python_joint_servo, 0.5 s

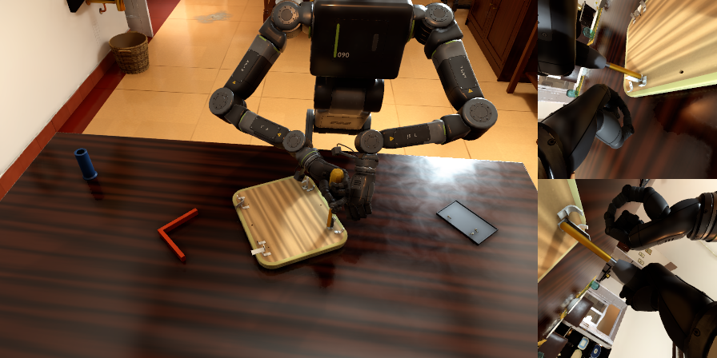R joints 39 35 -59 102 -4 -21 -37, 576 -58 173, 100 0 -10, -2 99 -11, 0, tips 14 58 117, 22 48 123, 5 40 118, -10 39 73, -22 37 70. L joints 62 21 -89 98 20 -74 49, 487 28 45, 17 30 -94, -87 50 0, 0, tips 18 -40 106, 19 -51 108, 6 -43 68, -10 -42 61, -21 -40 55. Torso joints 308. Base. Camera 1302 -142 943, -73 -8 -68, -11 99 -1
right.servo_j([0.683, 0.614, -1.026, 1.787, -0.073, -0.359, -0.642])
right.gripper.move(0.000)
right.move_thumb(0.014, 0.058, 0.117)
right.move_index(0.022, 0.048, 0.123)
right.move_middle(0.005, 0.040, 0.118)
right.move_ring(-0.010, 0.039, 0.073)
right.move_little(-0.022, 0.037, 0.070)
left.servo_j([1.082, 0.374, -1.556, 1.713, 0.349, -1.296, 0.860])
left.gripper.move(0.000)
left.move_thumb(0.018, -0.040, 0.106)
left.move_index(0.019, -0.051, 0.108)
left.move_middle(0.006, -0.043, 0.068)
left.move_ring(-0.010, -0.042, 0.061)
left.move_little(-0.021, -0.040, 0.055)
torso.move(0.308)
base.move(0.000, 0.000, 0.000)

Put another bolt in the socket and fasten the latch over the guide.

right.servo_j([0.655, 0.602, -1.008, 1.774, -0.105, -0.342, -0.643])
right.move_thumb(0.021, 0.066, 0.113)
right.move_index(0.020, 0.038, 0.119)
right.move_middle(0.005, 0.042, 0.119)
right.move_ring(-0.010, 0.041, 0.066)
right.move_little(-0.020, 0.039, 0.060)
left.servo_j([1.083, 0.373, -1.556, 1.712, 0.350, -1.296, 0.859])
left.move_thumb(0.018, -0.042, 0.105)
left.move_index(0.020, -0.049, 0.107)
left.move_ring(-0.010, -0.042, 0.060)
